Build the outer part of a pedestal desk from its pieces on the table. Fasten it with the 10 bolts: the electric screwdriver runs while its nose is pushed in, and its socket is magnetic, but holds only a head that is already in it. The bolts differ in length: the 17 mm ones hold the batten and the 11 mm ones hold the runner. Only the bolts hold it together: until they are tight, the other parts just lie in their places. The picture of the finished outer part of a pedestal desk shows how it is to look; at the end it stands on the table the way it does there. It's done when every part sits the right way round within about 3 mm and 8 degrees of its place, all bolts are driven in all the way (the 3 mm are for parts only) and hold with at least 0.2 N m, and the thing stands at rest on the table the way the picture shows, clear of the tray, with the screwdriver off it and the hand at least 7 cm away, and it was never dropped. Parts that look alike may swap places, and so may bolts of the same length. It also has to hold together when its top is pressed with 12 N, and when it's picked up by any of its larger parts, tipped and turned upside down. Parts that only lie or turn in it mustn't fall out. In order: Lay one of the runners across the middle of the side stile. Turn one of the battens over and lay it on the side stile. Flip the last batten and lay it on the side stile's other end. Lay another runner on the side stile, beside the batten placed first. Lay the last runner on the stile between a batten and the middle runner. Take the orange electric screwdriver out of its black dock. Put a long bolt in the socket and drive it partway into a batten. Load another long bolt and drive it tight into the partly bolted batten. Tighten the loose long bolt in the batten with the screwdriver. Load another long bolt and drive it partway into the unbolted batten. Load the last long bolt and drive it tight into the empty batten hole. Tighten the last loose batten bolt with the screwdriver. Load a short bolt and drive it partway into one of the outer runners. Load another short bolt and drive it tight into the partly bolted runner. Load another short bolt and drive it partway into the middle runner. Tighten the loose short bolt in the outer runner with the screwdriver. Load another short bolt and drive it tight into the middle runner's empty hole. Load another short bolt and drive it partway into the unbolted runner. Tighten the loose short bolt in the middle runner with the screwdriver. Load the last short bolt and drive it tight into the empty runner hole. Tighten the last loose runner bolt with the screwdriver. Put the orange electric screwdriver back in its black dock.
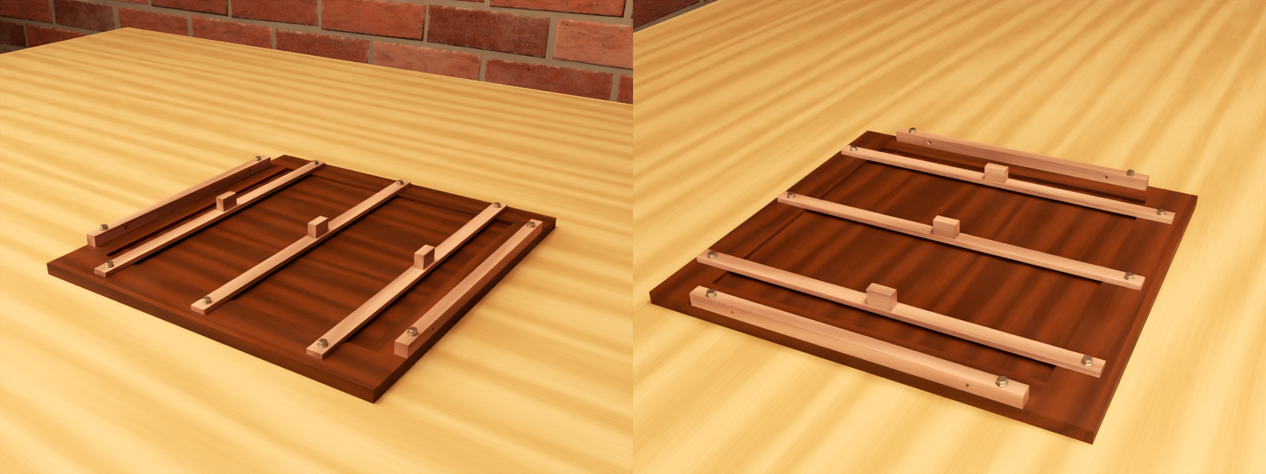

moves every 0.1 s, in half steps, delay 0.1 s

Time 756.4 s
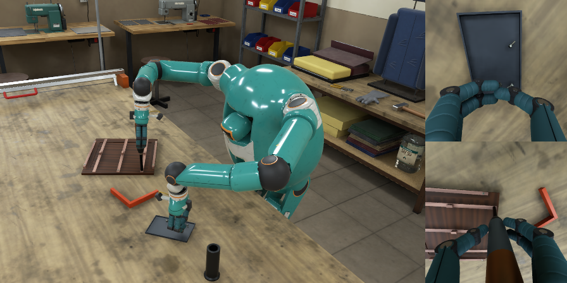C528 R439688597494600493519494402026t500478644i512520645m488524646e446636676 L486717506506599514540485590000t500506628i512496630m488496630e548638469

R494524501
hold
hold
Rt500500499
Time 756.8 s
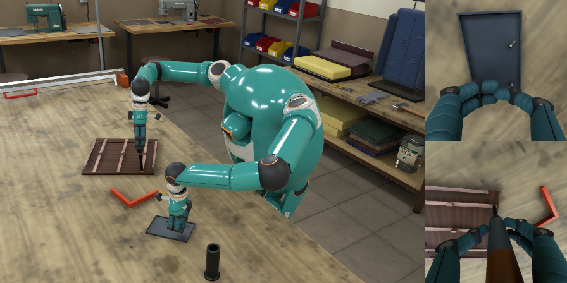C528 R438688597495600493519494402026t500479644i512520645m488524646e445636675 L486717506506599514540485590000t500506628i512496630m488496630e548638469

hold
hold
Rm500501499
hold
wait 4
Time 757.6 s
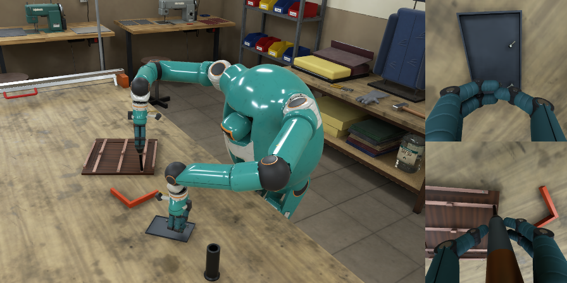C528 R438688597495600493519494402026t500478643i512520645m488524646e445636675 L486717506506599514540485590000t500506628i512496630m488496630e548638469

Rm500500501
Ri500499500
hold
Rm500499500
Rm500499500
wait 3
R500526502t500498502i500500501m500499500
Rt500506499i500494499m500492498
Rt500515495i500488496m500486496
Rt500516494i500487496m500487496
Rt500523489i500481492m500482493
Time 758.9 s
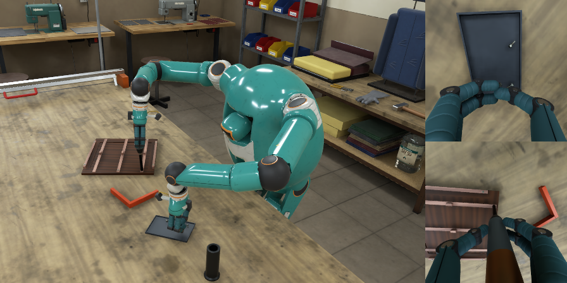C528 R438688597495600493519494402020t500481643i512518645m488519645e445636675 L487717506506599514540485590000t500506628i512496630m488496630e548638469

Rt500525487i500479491m500480492
Rt500528486i500477490m500478491
hold
hold
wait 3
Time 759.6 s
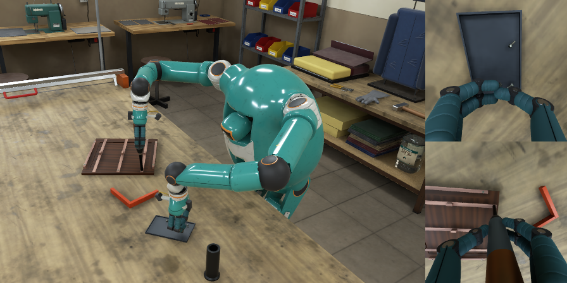C528 R438688597495600494519495402020t500481643i512518645m488519645e445636675 L486717506506599514540485590000t500506628i512496630m488496630e548638469

hold
hold
hold
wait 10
R501524504
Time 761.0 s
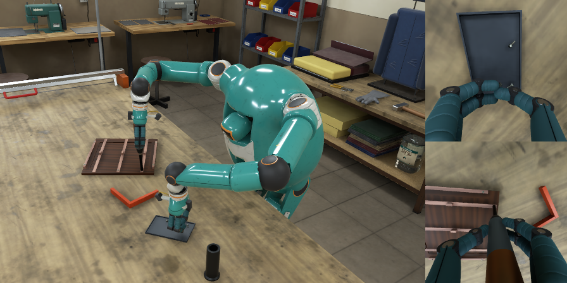C528 R438688597495600494519495402020t500481643i512518645m488519645e445636675 L486717506506599514540485590000t500506628i512496630m488496630e548638469

R501514504 L491500513509498502500
R501500504 L484500527520496505500
R497498513492500494500 L474496552536492512500
R490502525483500488500 L465490575552488520500
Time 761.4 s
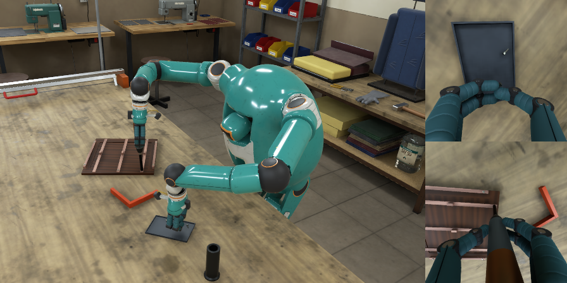C528 R438687597496600493519494402020t500481643i512518645m488519645e445636675 L484717511503597525539476589000t500506628i512496630m488496630e549640469

R484504535478500485500 L463488590560484526500
R483508537475500482500 L462488594564482532500
R480510536475500482500 L464490594560484534500
R480512536475500482500 L465496591556484535500
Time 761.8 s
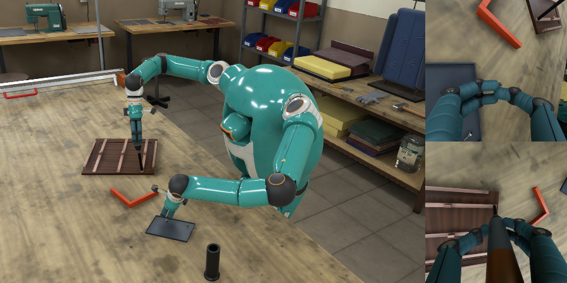C528 R434687604507597475517474405020t500482643i512518645m488519645e452632688 L475713531479575563537447576000t500505628i512496630m488496630e555651469

R481512532477500483500 L471498575545486532500
R484512527482500486500 L480500552531490523500
R490502517490500492500 L491500529516496513500
R494490510 L499502511505498505500
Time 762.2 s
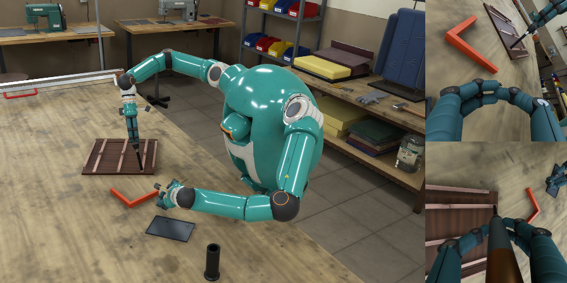C528 R431689609517590460513458410020t500482643i512518645m488519645e458629696 L469712546461549578543435562000t500505628i512496630m488496630e561668475

R499480502i500477490
R501476498
R509470485498496500500
R519462470495494503500 L500502500
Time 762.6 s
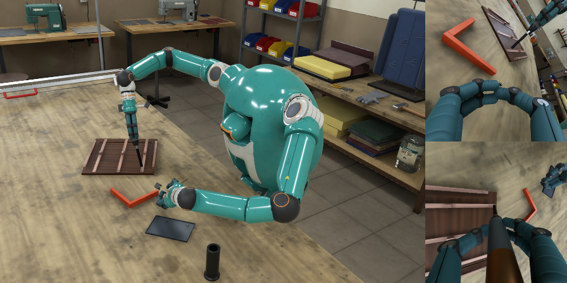C528 R431685609517590460514457411020t500482643i512518645m488519645e459627697 L469711546460547578544435562000t500505628i512496630m488496630e561670476

R534462448489492505500
R547468431485488506500
R554472420483486506500e479522474
R555472416481486507500 L500502500
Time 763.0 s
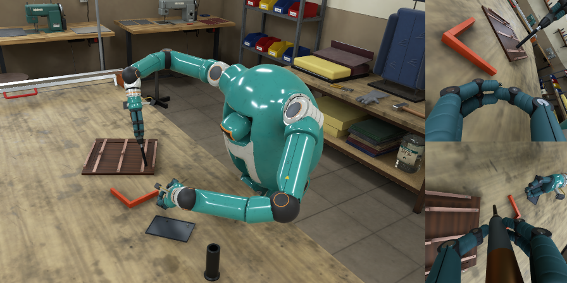C528 R441676594517586452524449417020t500482643i512518645m488519645e456629693 L469712546460547578544435562000t500505628i512496630m488496630e561670476

R555476414481486505500
R555482416483488504500
R549490426484490504500
R542502436486490503500
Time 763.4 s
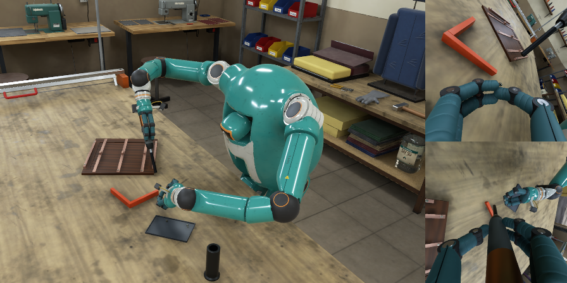C528 R452672576518580443533440427020t500482643i512518645m488519645e450638683 L468712546460547578544435562000t500505628i512496630m488496630e561670476

R531518451490494500500
R520528466m500477490
R512526481
R505518488
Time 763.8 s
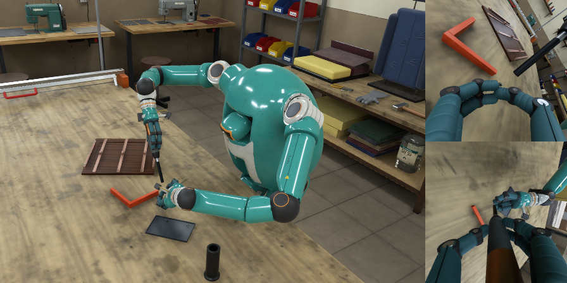C528 R457677568520577440535437431019t500482643i512518645m488519645e448644677 L468712546460547578544435562000t500505628i512496630m488496630e561670476

R503510495
hold
hold
hold
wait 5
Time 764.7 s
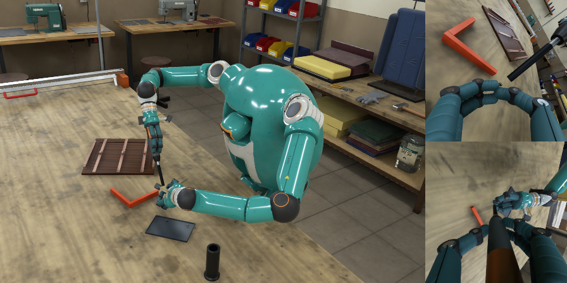C528 R458679567520577440535437431019t500482643i512518645m488519645e448645676 L469712546460547578544435562000t500505628i512496630m488496630e561670476

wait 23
R501502498
R502508491
R501510487
R501508489
R501506496
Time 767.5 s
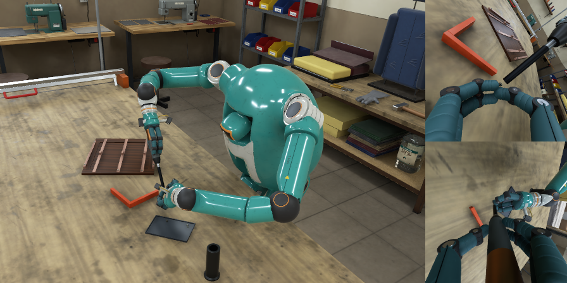C528 R458680566520577440535437431019t500482643i512518645m488519645e447647675 L469712546460547578544435562000t500505628i512496630m488496630e561670476

R501504498
R502504500
R500504500501506498500
R498502500504514493500 L500498500
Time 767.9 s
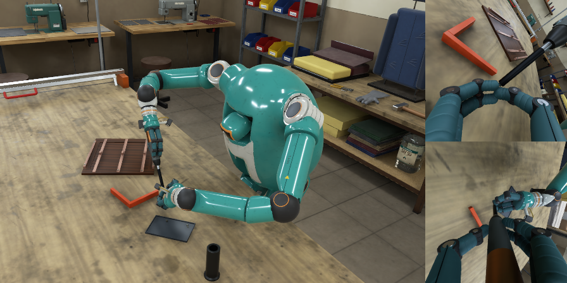C528 R458682565520577440534437430019t500482643i512518645m488519645e447648674 L469712546460547578544435562000t500505628i512496630m488496630e561670476

R500500498509524485500e495492495 Li500502499
R501498496509532479500
R501498498511536477500
R504496499512540474500 Li500503499
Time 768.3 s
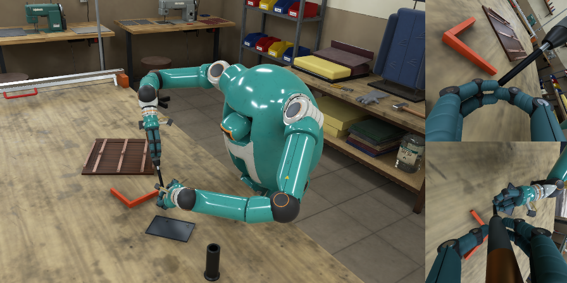C528 R458682564518578441516438423019t500481643i512518645m488519645e446647673 L469712546460547578544435562000t500505628i512495630m488496630e561670476

R504498501514542472500 Lt500498499m500502499
R502500501511536477500 Lm500501499
R500500502
R499500502499494504500
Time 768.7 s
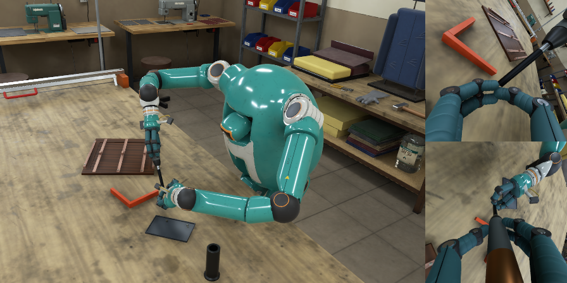C528 R459682565516581443479446418019t500481643i512518645m488519645e446647672 L469712546460547578544435562000t500505628i512496630m488496630e561670476

R498500500492474516500
R498500499487462524500
R500500500486460528500
R502498500488460528500
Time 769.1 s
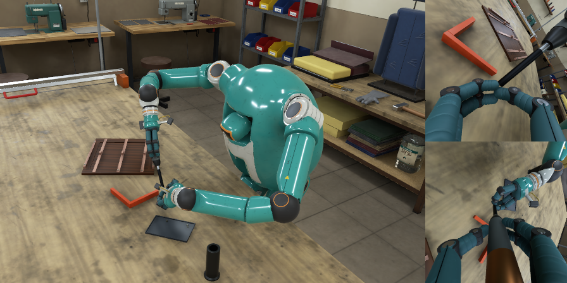C528 R458682565517579442499441419019t500481643i512518645m488519645e446647673 L469712546460547578544435562000t500505628i512496630m488496630e561670476

R500498502488460526500
R499500502488460526500
R497502503486460528500
R496502501488458528500
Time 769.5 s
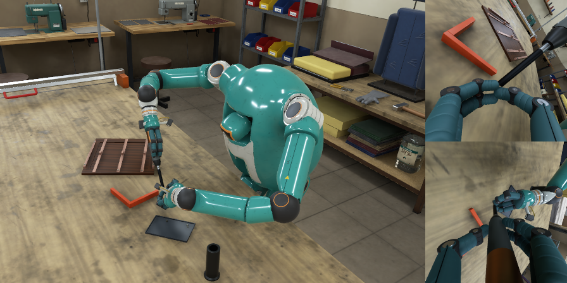C528 R458682565520577440535437431019t500482643i512518645m488519645e447647674 L469712546460547578544435562000t500505628i512496630m488496630e561670476

R496500501488458526500
R498498499488460526500 Lt500498499
R500500498488460528500
R502500500488460528500
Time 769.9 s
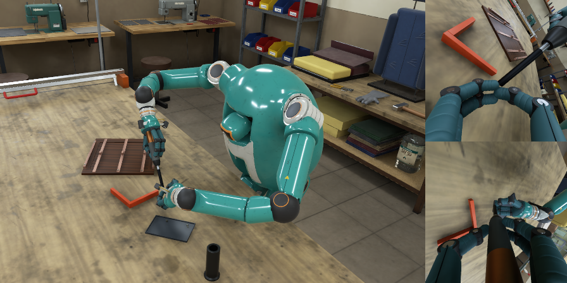C528 R458682565523575438565441453019t500482643i512518645m488519645e448649675 L468712546460547578544435562000t500505629i512496630m488496630e561670476

R500500502488460528500
R500500500488458528500
R498500500488458528500
R498500500489466523500e497496497
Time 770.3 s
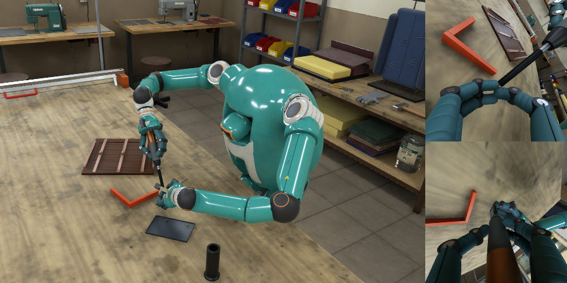C528 R458682565528574439589456486019t500482643i512518645m488519645e448650674 L469712546460547578544435562000t500505629i512496630m488496630e561670476

R498500500495482514500
hold
hold
hold
